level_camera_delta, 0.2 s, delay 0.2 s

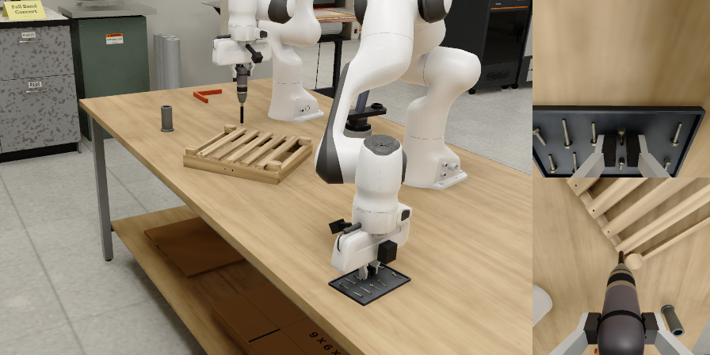R -68 418 1884, 1 100 0, -85 0 -53, 35. L 229 640 1048, 0 100 1, 76 -1 65, 9. Camera 658, 1 38 92, 100 -3 0

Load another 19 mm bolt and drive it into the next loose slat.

R500502500500469500465 L500501500500500500501
